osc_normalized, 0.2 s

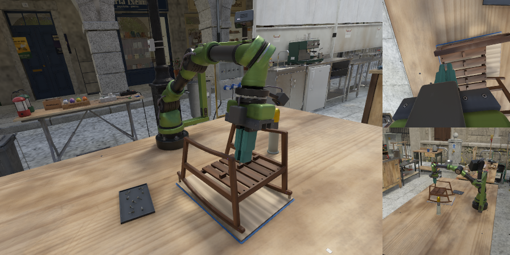R 567 -41 190, 3 -19 -98, -99 -10 -1, 6. Camera 871 -317 416, -84 41 -35, 47 88 -9

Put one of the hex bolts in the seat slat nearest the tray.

[0.064, 0.012, -0.174, -0.092, -0.004, 0.019, 1.00]
